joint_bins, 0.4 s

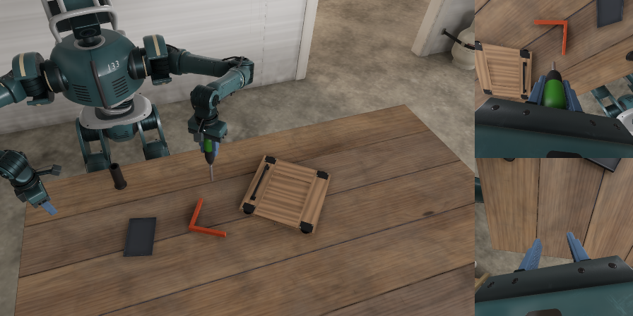R joints 93 52 -94 104 -83 86 -59, 446 -219 931, -6 10 -99, 94 35 -2, 50. L joints 94 57 -75 98 -86 107 0, 462 302 1037, 1 0 -100, -68 -74 -1, 32. Torso joints 361. Base. Camera 1240 152 1847, -65 20 -73, 30 96 0

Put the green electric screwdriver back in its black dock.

142 132 111 137 118 127 138 116 157 111 108 165 157 119 155 0 123 128 128 128
